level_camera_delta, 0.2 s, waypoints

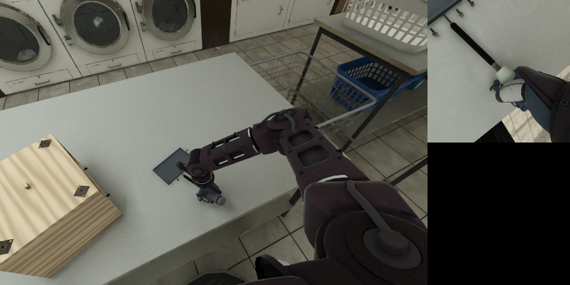R -39 679 266, -27 76 -59, 62 60 50, 0, tips 30 53 86, 16 30 60, 4 28 60, -8 24 56, -18 24 55. Base. Head -26 51. Camera 695, 0 78 62, 100 0 0

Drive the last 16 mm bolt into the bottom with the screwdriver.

R499499501500500500500t499502499i501509484m500508487r499512491l500509483 B500500500 E501500
